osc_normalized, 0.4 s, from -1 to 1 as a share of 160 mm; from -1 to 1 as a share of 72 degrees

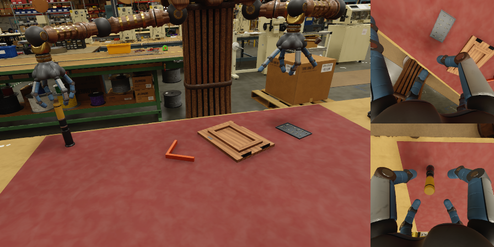R 490 -894 245, 0 2 -100, 71 71 1, 109, tips 0 -65 179, 64 0 179, 0 64 179, -64 0 179. L 565 231 296, 0 0 -100, 100 0 0, 40, tips 0 30 179, 146 0 158, 0 -30 179, -146 0 157. Base. Camera 1594 -454 589, -89 13 -44, 17 98 -5

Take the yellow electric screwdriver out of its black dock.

[0.005, -0.041, -0.287, 0.000, 0.000, 0.000, -0.13, 0.000, 0.000, 0.000, 0.000, 0.000, 0.000, 0.000, 0.000, 0.000, 0.000, 0.000, 0.000, 0.000, 0.000, 0.000, 0.000, 0.000, 0.000, 0.59, 0.000, 0.000, 0.000, 0.000, 0.000, 0.000, 0.000, 0.000, 0.000, 0.000, 0.000, 0.000, 0.000, 0.000, 0.000]
